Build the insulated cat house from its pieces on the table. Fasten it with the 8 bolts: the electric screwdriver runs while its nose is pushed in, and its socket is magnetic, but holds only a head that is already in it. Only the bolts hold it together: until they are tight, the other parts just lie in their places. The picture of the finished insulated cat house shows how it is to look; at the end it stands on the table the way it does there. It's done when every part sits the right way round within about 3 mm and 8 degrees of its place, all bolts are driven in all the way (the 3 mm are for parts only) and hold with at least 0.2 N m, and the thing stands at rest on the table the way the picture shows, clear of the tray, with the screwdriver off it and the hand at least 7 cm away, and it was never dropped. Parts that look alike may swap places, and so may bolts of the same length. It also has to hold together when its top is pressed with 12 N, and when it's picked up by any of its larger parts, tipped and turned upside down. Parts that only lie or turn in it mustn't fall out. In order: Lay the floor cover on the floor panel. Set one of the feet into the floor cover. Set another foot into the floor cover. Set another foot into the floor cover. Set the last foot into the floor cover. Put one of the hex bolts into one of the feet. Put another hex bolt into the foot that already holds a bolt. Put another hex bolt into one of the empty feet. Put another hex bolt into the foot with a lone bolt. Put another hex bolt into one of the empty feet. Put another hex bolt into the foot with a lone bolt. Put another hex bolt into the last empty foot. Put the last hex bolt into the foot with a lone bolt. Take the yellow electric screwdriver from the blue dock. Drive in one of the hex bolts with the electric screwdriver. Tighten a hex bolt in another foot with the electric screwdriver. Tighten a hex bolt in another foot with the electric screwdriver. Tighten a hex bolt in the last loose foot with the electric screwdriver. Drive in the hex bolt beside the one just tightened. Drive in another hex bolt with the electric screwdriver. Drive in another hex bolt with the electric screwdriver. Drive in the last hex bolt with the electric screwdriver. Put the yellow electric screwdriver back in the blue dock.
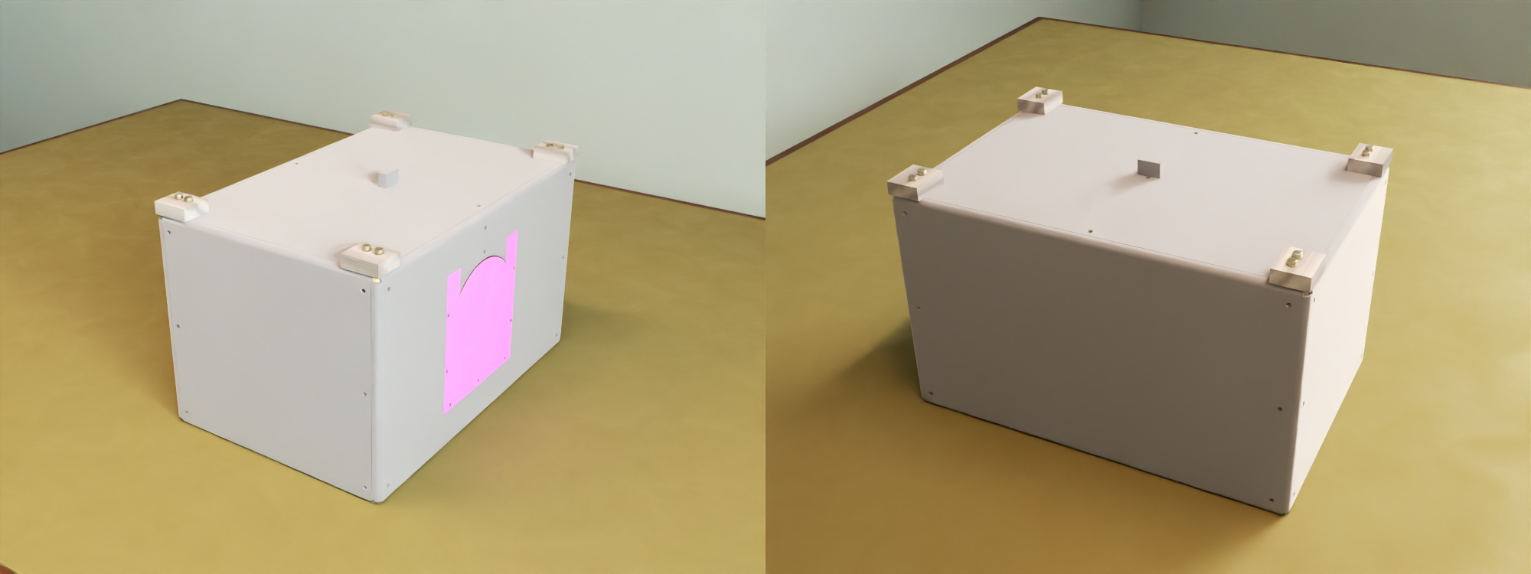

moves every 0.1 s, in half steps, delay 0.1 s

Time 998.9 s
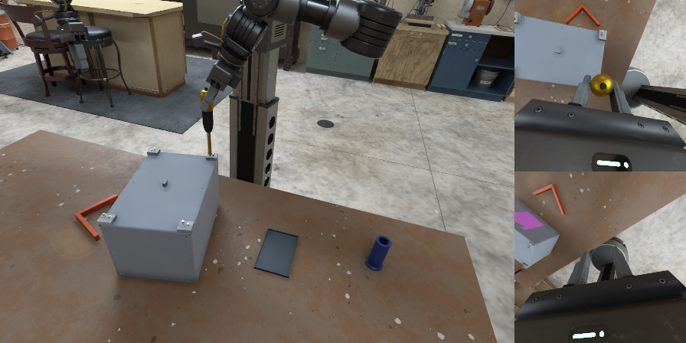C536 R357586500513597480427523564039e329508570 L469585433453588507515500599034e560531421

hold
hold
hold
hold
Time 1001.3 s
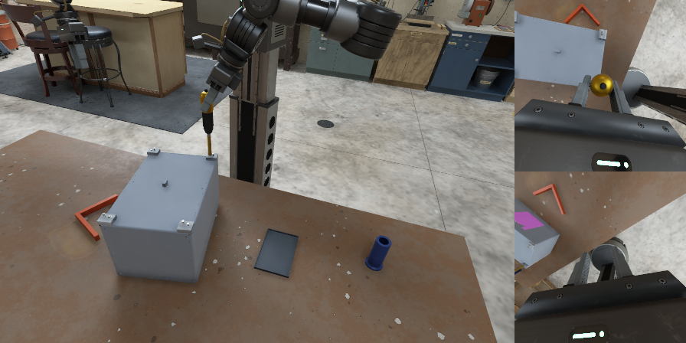C536 R357586500513597480427523564039e329508570 L469586433453588507515500599034e560532421

hold
L500510500
hold
hold
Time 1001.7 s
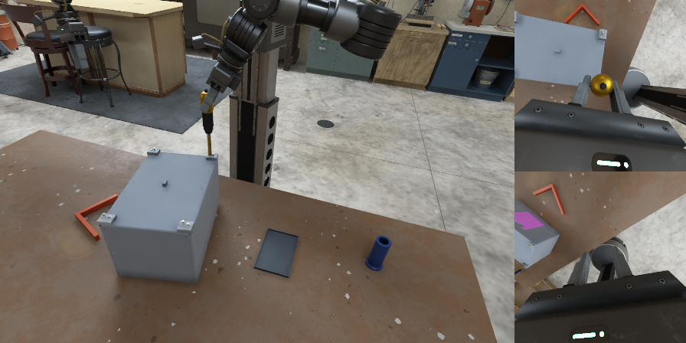C536 R357586500513597480427523564039e329508570 L469586433453588507515500599034e560532421

hold
hold
hold
hold
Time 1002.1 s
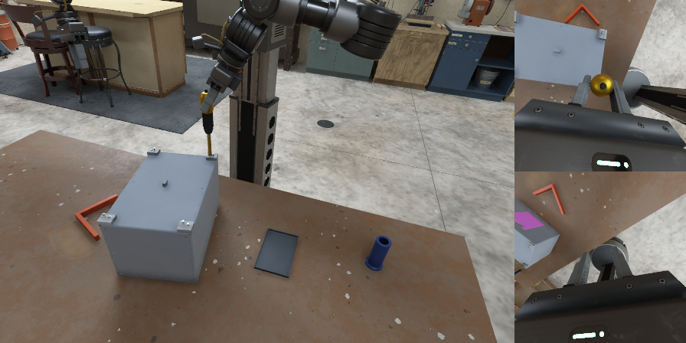C536 R357586500513597480427523564039e329508570 L469586433453588507515500599034e560532421

hold
L502510501
hold
hold
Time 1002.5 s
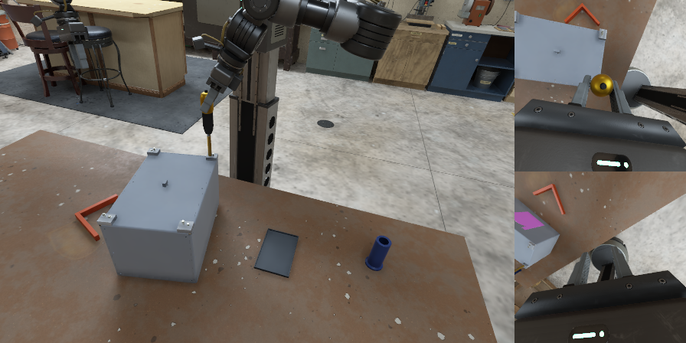C536 R357586500513597480427523564039e329508570 L469586433453588506514501599034e561532421

L500508500
hold
L500510500
hold
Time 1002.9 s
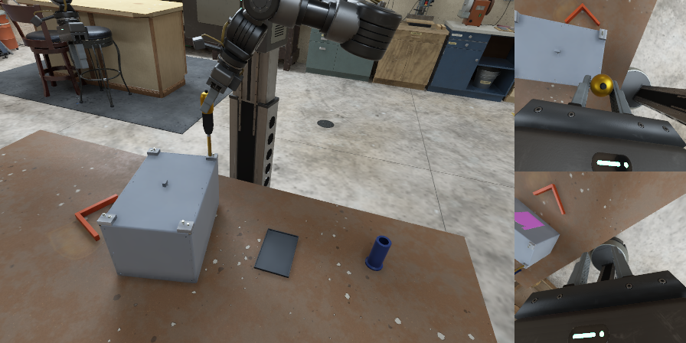C536 R357586500513597480427523564039e329508570 L469586433453588506513500599034e560532421

hold
hold
hold
hold
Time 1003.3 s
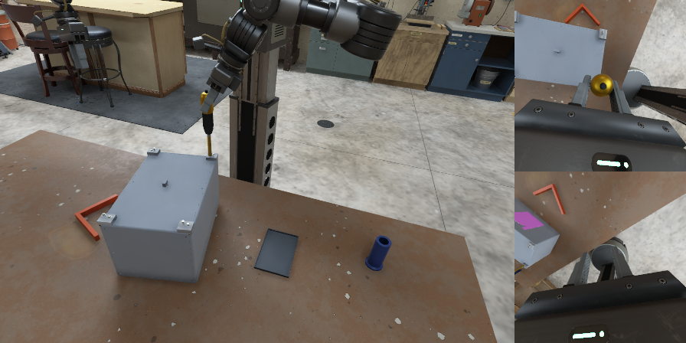C536 R357586500513597480427523564039e329508570 L469586433453588506514500599034e560532421

hold
hold
hold
hold
hold
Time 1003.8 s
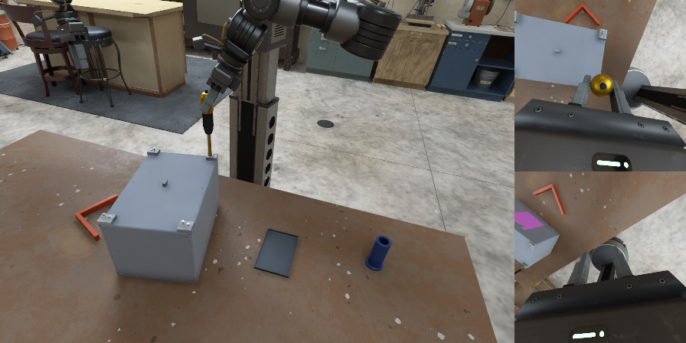C536 R357586500513597480427523564039e329508570 L469586433453588506514500599034e560532421

hold
hold
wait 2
L500506500
L500502500e500492500
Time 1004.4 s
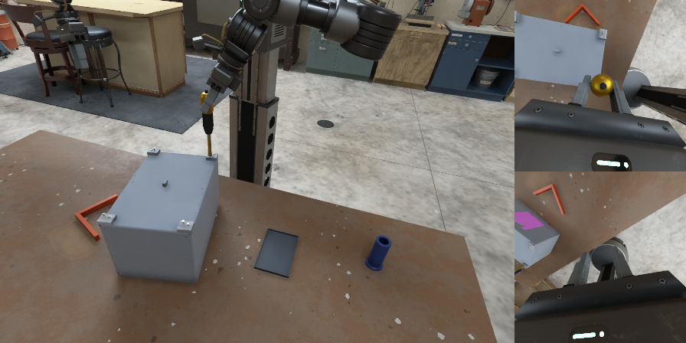C536 R357586500513597480427523564039e329508570 L469586433453588506514500599034e560532421

L500494500
L502488501e501476498
L502482501
L502474501e501468498
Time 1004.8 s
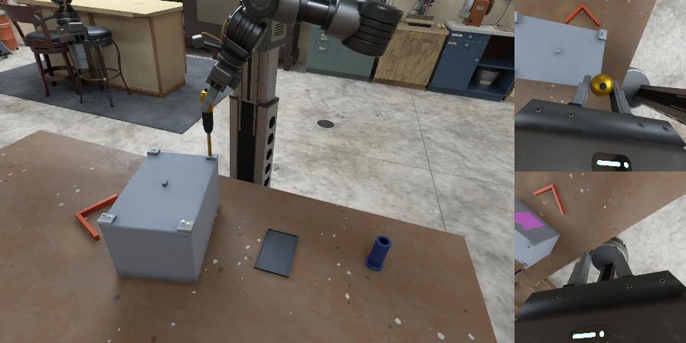C536 R357586500513597481427522564039e329508570 L469585433453588507514500599034e561529421

L500472503
L500480503e503474500
L502490501
L501494498
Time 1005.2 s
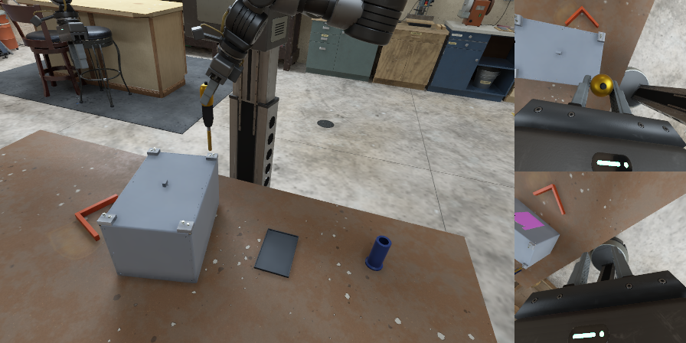C536 R358587500513597480427522564039e330509570 L469581434453588507514500599034e561524421

hold
hold
hold
hold
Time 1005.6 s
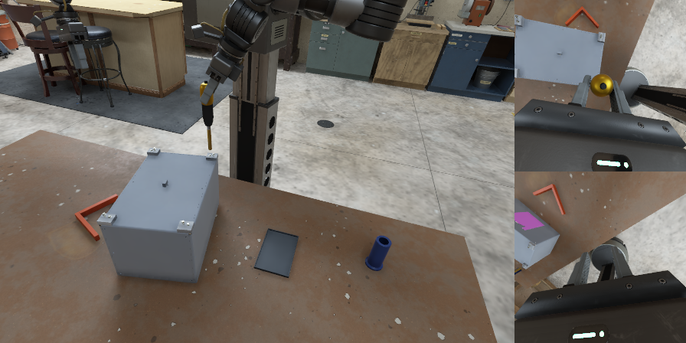C536 R357586500513597480427522564039e330508570 L469580433453588507514500599034e561523421

hold
hold
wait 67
L503498503
L506498505
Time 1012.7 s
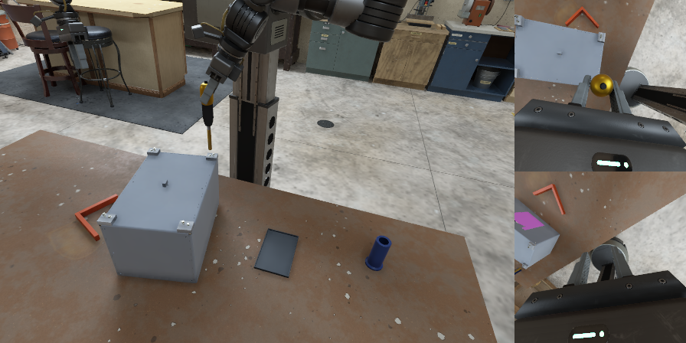C536 R357586500513597480427522564039e330508570 L469580433453588507515500599034e561524421

L514500509
L517500511
L518502513
L517502511
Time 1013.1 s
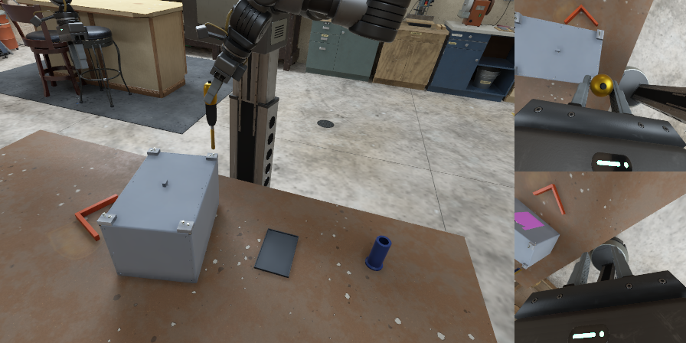C536 R357586500513597480427522564039e330508570 L472581435453588507514500599034e564524422

L511502509
hold
hold
hold
hold
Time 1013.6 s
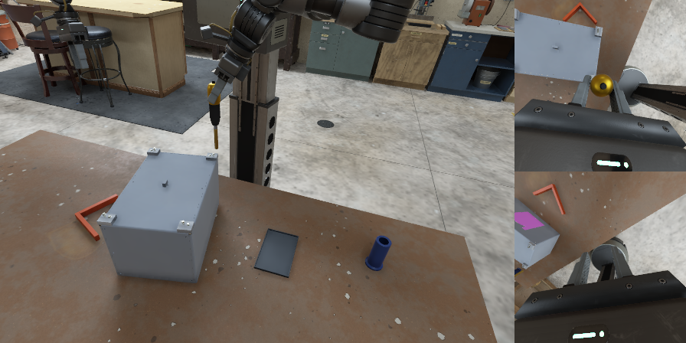C536 R357586500513597480427522564039e330508570 L473581436453588507514500599034e565524422

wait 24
L500498500
L498500496
L495500493
L495500491
L495500491
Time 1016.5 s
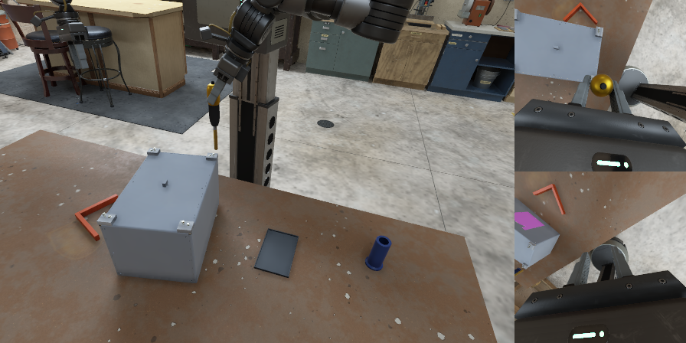C536 R357586500513597480427522564039e330508570 L473581435453588507515500599034e564524422

L495502491
L496502492
L497502495
L498502496
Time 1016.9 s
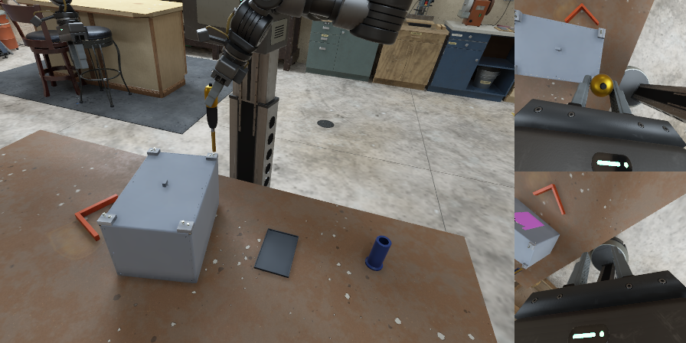C536 R357586500513597480427522564039e330508570 L472582433453588507515500599034e564525422

L498502499
L500502500
hold
L500500500
